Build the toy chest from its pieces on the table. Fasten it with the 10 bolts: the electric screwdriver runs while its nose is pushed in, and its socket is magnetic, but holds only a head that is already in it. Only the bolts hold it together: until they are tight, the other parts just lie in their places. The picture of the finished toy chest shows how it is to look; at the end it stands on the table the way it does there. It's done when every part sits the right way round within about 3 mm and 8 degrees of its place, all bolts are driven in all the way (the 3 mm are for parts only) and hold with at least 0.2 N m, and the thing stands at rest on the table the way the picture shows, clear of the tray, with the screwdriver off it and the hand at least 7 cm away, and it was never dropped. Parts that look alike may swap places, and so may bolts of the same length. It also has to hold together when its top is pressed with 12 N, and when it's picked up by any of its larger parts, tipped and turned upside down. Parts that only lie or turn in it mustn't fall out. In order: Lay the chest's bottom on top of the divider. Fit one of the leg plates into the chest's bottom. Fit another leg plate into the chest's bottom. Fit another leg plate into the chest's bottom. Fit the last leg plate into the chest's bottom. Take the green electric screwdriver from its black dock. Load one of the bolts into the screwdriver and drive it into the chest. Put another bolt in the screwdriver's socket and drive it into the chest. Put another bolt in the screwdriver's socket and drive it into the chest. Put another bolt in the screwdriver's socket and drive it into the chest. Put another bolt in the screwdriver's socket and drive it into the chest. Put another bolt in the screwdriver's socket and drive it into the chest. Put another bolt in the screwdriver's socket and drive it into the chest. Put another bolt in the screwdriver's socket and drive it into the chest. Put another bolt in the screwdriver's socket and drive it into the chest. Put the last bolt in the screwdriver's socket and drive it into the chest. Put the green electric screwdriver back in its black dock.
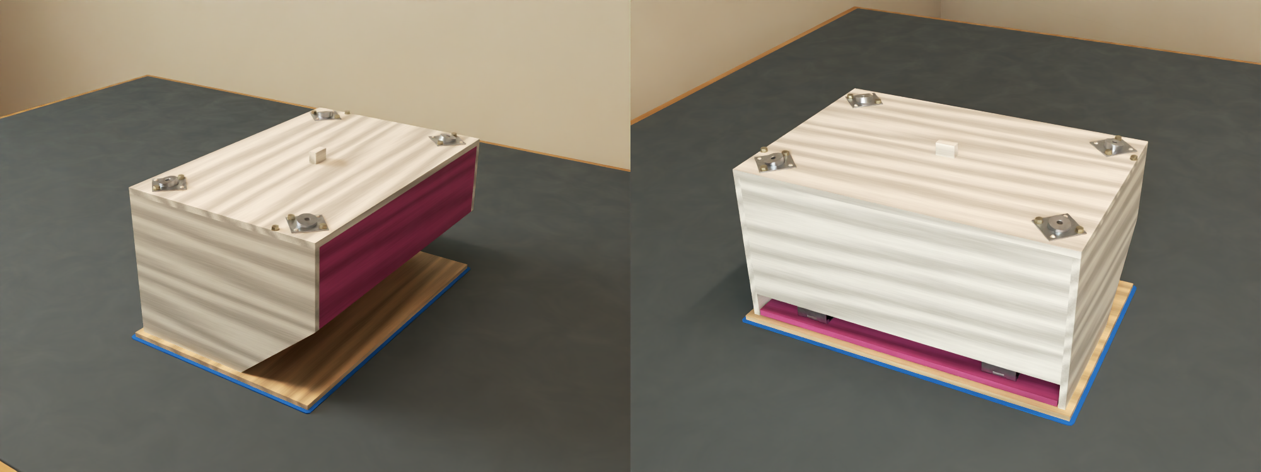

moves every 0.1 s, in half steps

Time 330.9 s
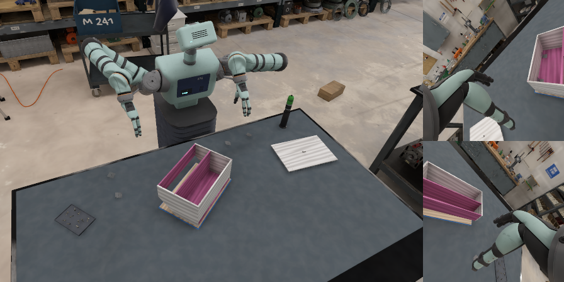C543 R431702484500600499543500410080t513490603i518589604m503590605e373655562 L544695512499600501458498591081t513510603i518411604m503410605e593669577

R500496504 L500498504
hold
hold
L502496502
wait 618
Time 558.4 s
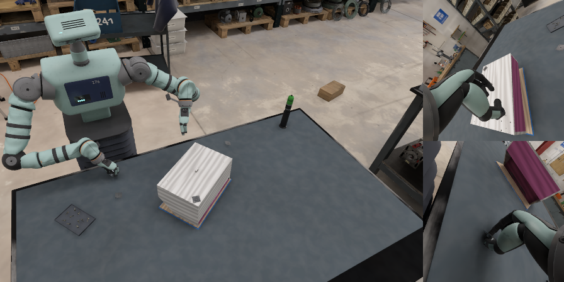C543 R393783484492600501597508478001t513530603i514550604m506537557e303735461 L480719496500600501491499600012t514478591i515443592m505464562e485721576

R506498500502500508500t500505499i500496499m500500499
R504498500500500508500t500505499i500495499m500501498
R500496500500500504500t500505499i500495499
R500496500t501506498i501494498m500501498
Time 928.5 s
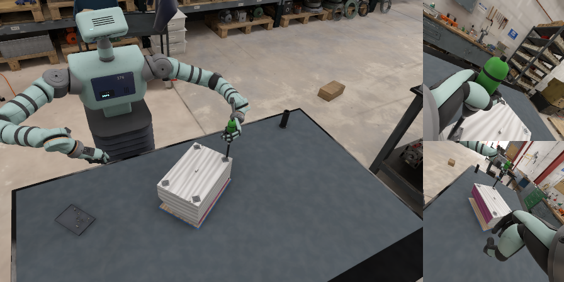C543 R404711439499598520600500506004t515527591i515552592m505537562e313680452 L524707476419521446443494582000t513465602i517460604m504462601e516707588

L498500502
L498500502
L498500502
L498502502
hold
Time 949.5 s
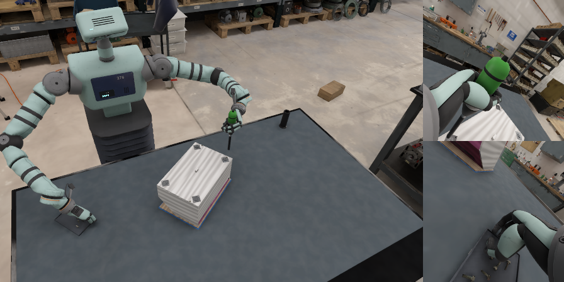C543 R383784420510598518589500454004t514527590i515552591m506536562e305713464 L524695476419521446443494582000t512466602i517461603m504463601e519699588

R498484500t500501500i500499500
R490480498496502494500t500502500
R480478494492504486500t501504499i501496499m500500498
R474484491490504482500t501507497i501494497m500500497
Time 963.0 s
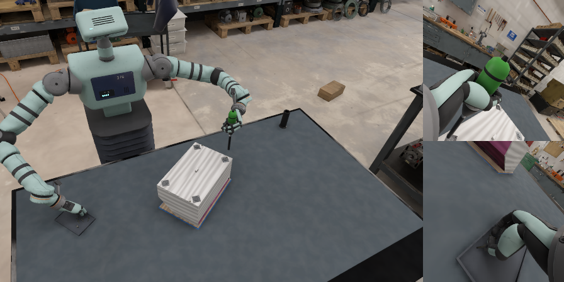C543 R369785429498598521596508475000t514530590i515549591m506536562e298710468 L524695476419521446443494582000t512466603i517461604m504463601e519699588

Rt500501500
Rt500503499i500498500m500500499
Rt501505498i501497499m500500497
R496500502t501506497i501495498
Rt501505498m500500497
Ri500497499m500500497
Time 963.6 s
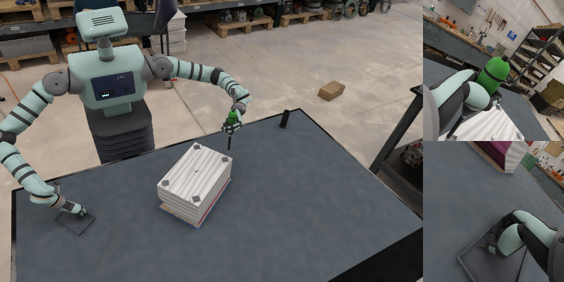C543 R369786429497598521596508475000t515534589i516546590m506536559e298710468 L524695476419521446443494582000t512466603i517461604m504463601e519699588

hold
Rt500504499m500500497
Ri500496499
Rm500500497
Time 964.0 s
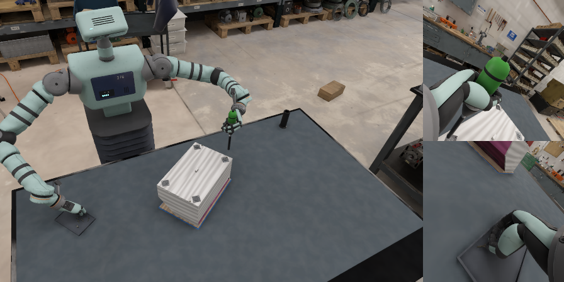C543 R368786429497598521596508475000t515535589i516546590m506536556e298710468 L524695476419521446443494582000t512466603i517461604m504463601e519699588

Ri501496498
Rt501505498i501495498
Rm500501499
hold
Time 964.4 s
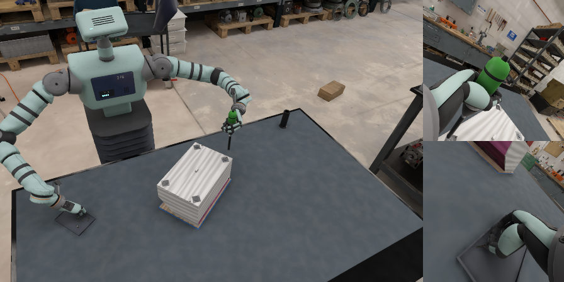C543 R369785429497598521596508475000t515535590i516545591m506537553e298710468 L524695476419521446443494582000t512466603i517461604m504463601e519699588

Rm500501499
hold
hold
hold
hold
hold
hold
Rt500505497
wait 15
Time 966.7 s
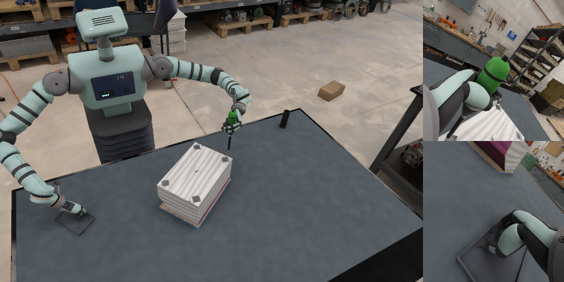C543 R369785429497598521596508475000t515535590i516545591m506537553e298710468 L524695476419521446443494582000t512466603i517461604m504463601e519699588

R498498502
R498494502
R500488502
R502482504
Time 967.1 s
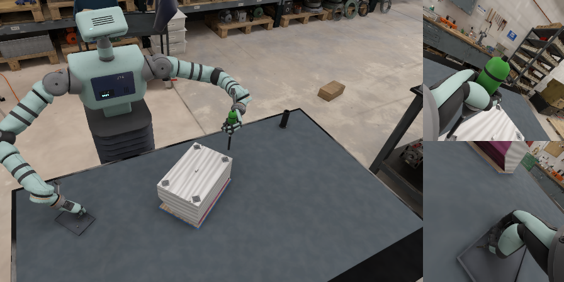C543 R368785429497598521596508475000t515535590i516545591m506537553e297709468 L524695476419521446443494582000t512466603i517461604m504463601e519699588

R512480514500500498500
R529480525500500496500
R547486539500500496500
R561496553498502494500
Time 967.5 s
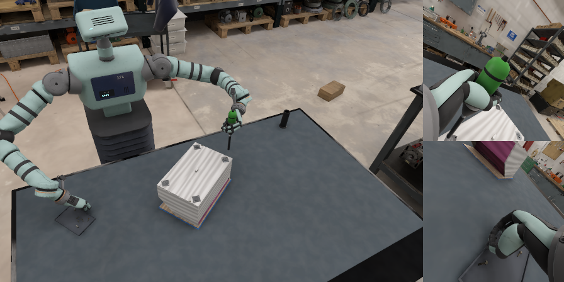C543 R375781435499598521597506475000t515535590i516545591m506537553e297708467 L524695476419521446443494582000t512466603i517461604m504463601e519699588

R571500558498502492500
R573498560
R565500553500500494500
R555506545498502494500
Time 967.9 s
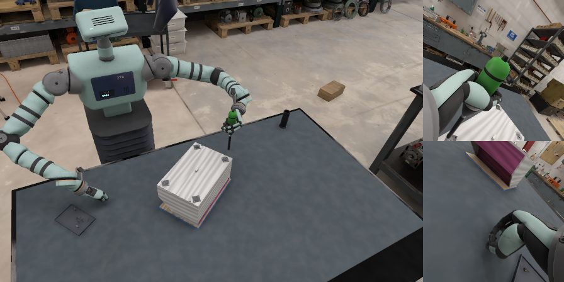C543 R391782447503598520596502474000t515535590i516545591m506537553e302713466 L524695476419521446443494582000t512466603i517461604m504463601e519699588

R537510531498502496500
R518510518500500496500
R506510508
R500508504
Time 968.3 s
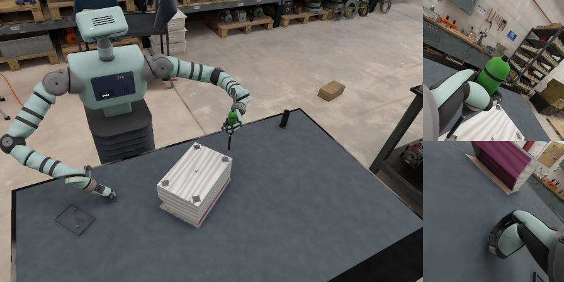C543 R397785451506598519596500473000t515535590i516545591m506537553e305717467 L524695476419521446443494582000t512466603i517461604m504463601e519699588

hold
hold
Ri501495497
R498498502
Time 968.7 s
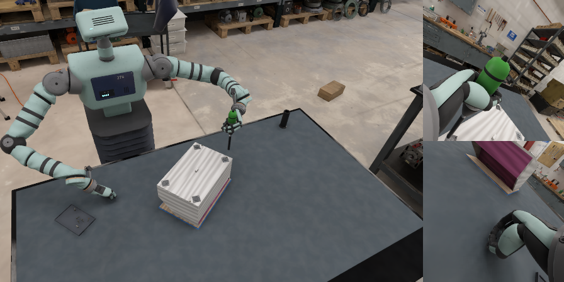C543 R397785451506598519596499473000t515535590i516545591m506537553e306717467 L524695476419521446443494582000t512466603i517461604m504463601e519699588

hold
Rt501504498i501496498
Rt500502499i500498499
Rt500499500i500501500
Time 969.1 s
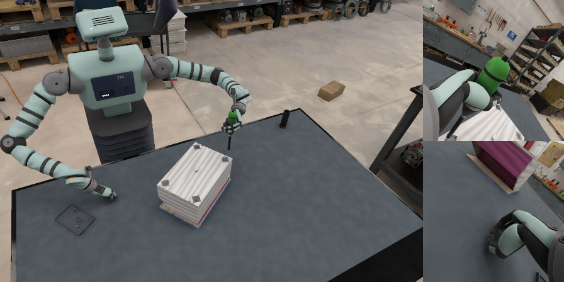C543 R397785451506598520596499473000t515534590i516545591m506537553e306717467 L524695476419521446443494582000t512466603i517461604m504463601e519699588

hold
Rt500498500i500502500
Rt500497500i500503500m500500501
Rt500497500i499503500m500499505
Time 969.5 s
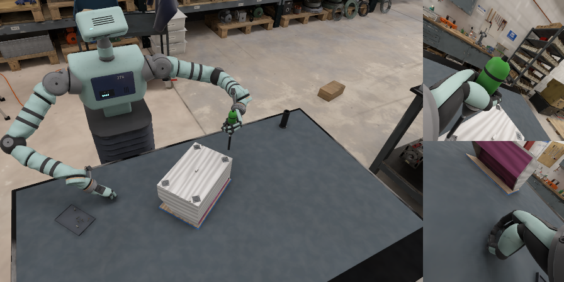C543 R397785451506598519596499473000t515532590i516548591m506537553e306717467 L524695476419521446443494582000t512466603i517461604m504463601e519699588

Rt500497500m500498506
Rt500497501i499502501m500499506
Rt500497501i500502501m499500505
R498496502m500500502
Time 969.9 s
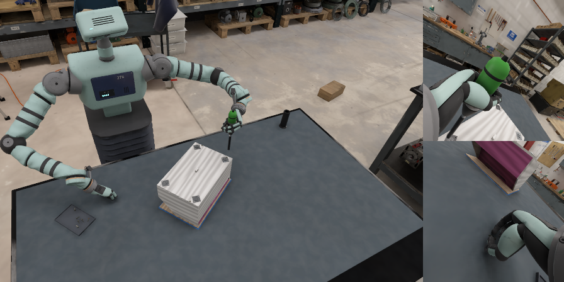C543 R397785451506598520596499473002t514529591i515550592m505536561e306717467 L524695476419521446443494582000t512466603i517461604m504463601e519699588

R498488502t500498500i500502500m500500502
R498478502m500501501
R498476502
R498480502t500499500
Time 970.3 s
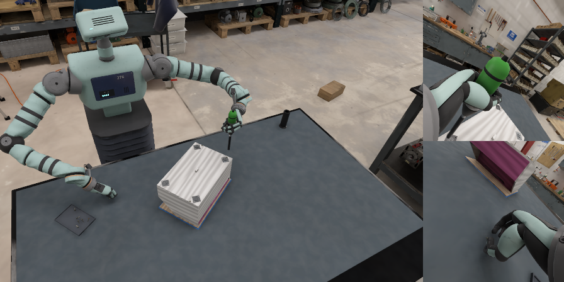C543 R397782451506598519596499473004t514528590i515552592m505537562e305716467 L524695476419521446443494582000t512466603i517461604m504463601e519699588

R498486500m500500501
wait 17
Lt506481492
hold
hold
hold
hold
hold
hold
hold
hold
hold
